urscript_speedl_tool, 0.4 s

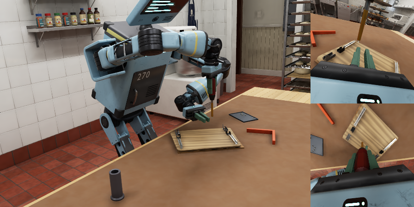R 245 351 1336, 1 100 1, -60 1 -80, 30. L 217 503 1356, 47 16 -87, -88 -3 -48, 13. Base. Camera 1352, -2 29 96, 100 6 0

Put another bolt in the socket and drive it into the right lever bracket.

speedl(in_tool([0.118, -0.087, 0.083, 0.00, 0.00, -1.34]), a=5) # right
rq_move(254) # right
speedl(in_tool([-0.018, -0.081, -0.053, 0.11, -0.28, -1.05]), a=5) # left
rq_move(224) # left
set_base([0.000, 0.000, 0.000])
